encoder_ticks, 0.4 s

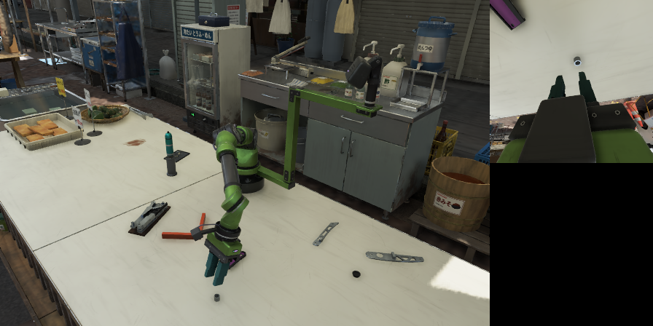R joints -31 63 33 49 -70 78 -136, 496 395 69, 33 -3 -94, 9 100 0, 30. Camera 954 982 785, -62 -64 -45, -72 69 1
1701,2768,2418,2601,1248,2936,504,30

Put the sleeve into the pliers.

1674,2812,2418,2524,1246,2937,435,30
